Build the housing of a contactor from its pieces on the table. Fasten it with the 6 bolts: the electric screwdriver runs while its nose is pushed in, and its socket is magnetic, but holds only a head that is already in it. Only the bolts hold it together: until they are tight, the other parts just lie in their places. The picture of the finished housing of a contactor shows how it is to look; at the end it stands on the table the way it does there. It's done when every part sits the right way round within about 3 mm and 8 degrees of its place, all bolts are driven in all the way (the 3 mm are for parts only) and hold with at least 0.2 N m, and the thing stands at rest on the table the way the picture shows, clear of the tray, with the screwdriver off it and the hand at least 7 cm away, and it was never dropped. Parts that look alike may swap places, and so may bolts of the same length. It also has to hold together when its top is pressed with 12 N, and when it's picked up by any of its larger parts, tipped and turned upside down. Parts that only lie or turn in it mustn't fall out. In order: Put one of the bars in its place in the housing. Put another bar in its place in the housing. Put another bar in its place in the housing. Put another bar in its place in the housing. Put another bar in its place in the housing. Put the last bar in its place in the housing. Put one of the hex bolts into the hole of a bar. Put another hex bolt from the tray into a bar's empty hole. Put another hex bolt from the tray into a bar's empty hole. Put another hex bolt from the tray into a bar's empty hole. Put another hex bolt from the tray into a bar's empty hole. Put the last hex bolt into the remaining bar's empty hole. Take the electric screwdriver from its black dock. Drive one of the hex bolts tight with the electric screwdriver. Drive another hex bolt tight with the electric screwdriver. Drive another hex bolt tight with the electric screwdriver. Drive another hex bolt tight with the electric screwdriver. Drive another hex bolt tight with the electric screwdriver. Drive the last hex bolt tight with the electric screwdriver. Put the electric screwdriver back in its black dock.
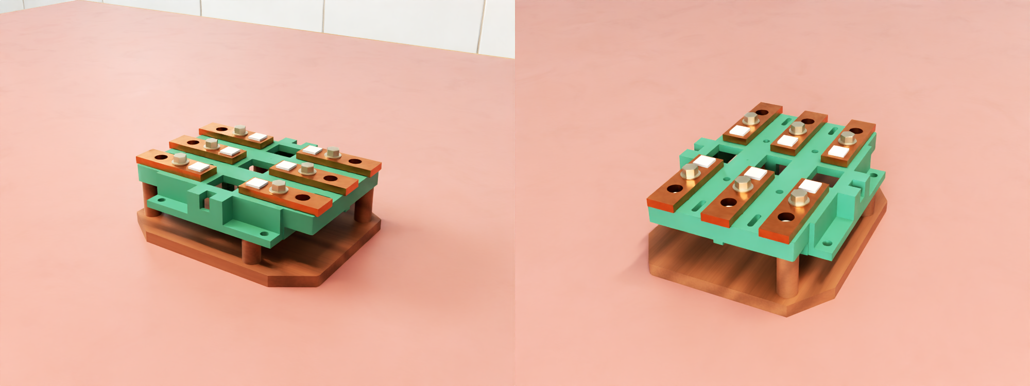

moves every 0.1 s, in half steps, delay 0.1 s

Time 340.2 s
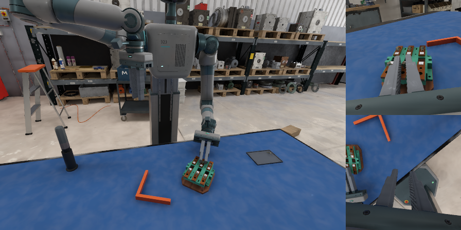C526 R470557400501600500418501557024e386480406 L541622382473519406404497527011e573613530

hold
L500508502
hold
hold
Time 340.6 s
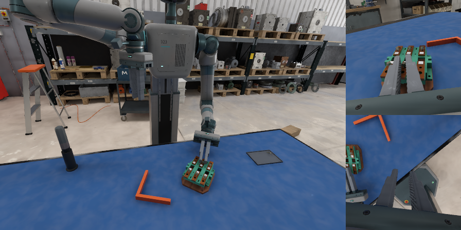C526 R470557400501600500418501557024e386480406 L540622382473518405404497527011e573613530

hold
hold
hold
hold
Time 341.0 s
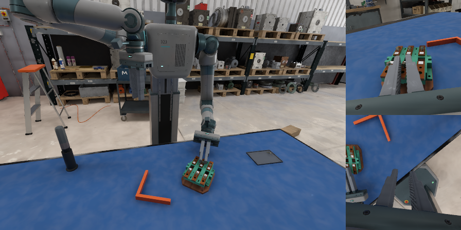C526 R470557400501600500418501557024e386480406 L540622382473518405404497527011e573613530

Le424506506
hold
hold
hold
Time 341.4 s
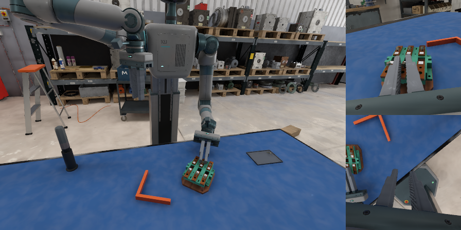C526 R470557400501600500418501557024e386480406 L540622382473518406404497527011e567613530

hold
hold
hold
hold
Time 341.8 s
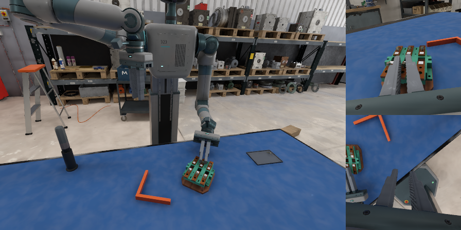C526 R470557400501600500418501557024e386480406 L540622382473518405404497527011e564613531

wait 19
L501506502
L501504502
L501502502
hold
L501500502502500499515
L501500502502500499509
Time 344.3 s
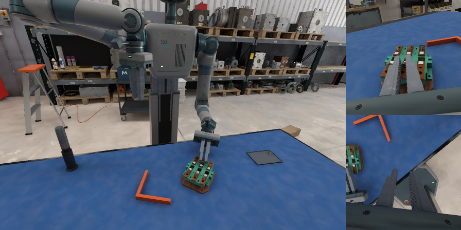C526 R470557400501600500418501557024e386480406 L540622382473519406404497527013e563613531

L501498502500500500500
hold
L500496502
L500490502
